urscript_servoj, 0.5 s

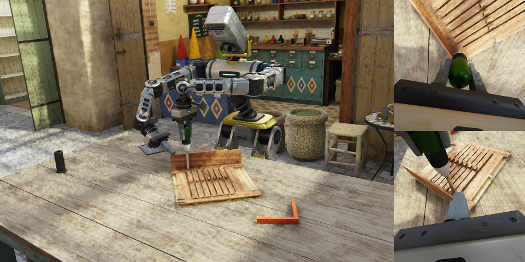R joints 80 23 -102 56 -24 52 -90, 566 -12 101, 1 85 -52, 100 -1 0, 0. L joints 91 12 -86 62 89 -94 -40, 545 53 179, 1 0 -100, 100 0 1, 35. Torso joints 365. Base. Camera 1705 1019 677, -75 -59 -30, -60 80 -6
servoj([1.3890, 0.4040, -1.7875, 0.9706, -0.4259, 0.9031, -1.5765]) # right
rq_move(255) # right
servoj([1.5933, 0.2011, -1.5065, 1.0770, 1.5620, -1.6351, -0.6967]) # left
rq_move(173) # left
set_torso([0.365])
set_base([0.000, 0.000, 0.0000])

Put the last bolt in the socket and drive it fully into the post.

servoj([1.3864, 0.4010, -1.7942, 0.9672, -0.4312, 0.9029, -1.5744]) # right
servoj([1.5938, 0.1968, -1.5065, 1.0749, 1.5585, -1.6368, -0.6936]) # left
rq_move(196) # left
set_base([0.000, 0.000, 0.0003])
